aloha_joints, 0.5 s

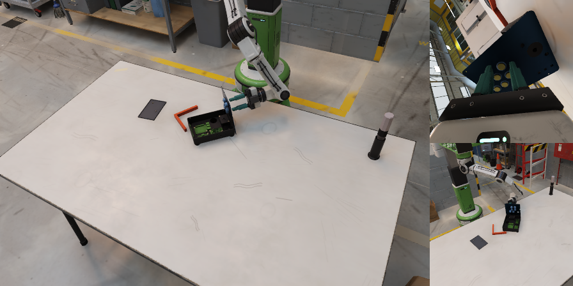R joints -30 83 -145 72 -116 113 -83, 752 202 866, 69 -72 -10, 29 40 -87, 36. Torso joints 452. Base. Camera 1814 794 1897, -57 -39 -73, -48 87 -9
[-0.518, 1.443, -2.529, 1.250, -2.018, 1.974, -1.447, 0.39, 0.452, 0.000, 0.000, 0.000]

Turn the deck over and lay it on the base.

[-0.481, 1.458, -2.538, 1.268, -2.026, 1.939, -1.447, 0.33, 0.452, 0.000, 0.000, 0.000]
